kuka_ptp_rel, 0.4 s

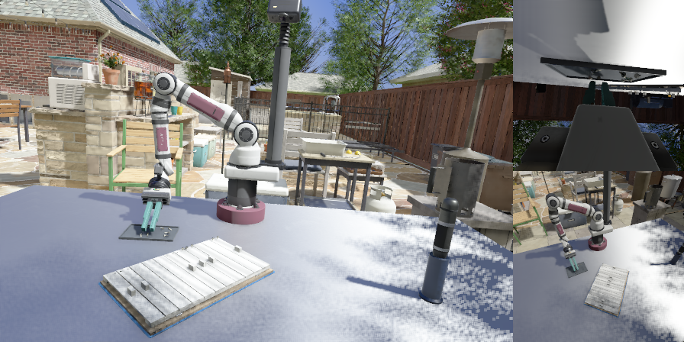R joints 88 57 128 70 70 -25, 219 -248 26, 86 9 -50, -11 99 0, 11. Camera 1064 57 396, -98 -1 -21, -3 100 7

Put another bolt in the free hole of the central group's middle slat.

PTP_REL {A1 0.04, A2 1.72, A3 -1.03, A4 0.38, A5 -0.01, A6 -0.80}
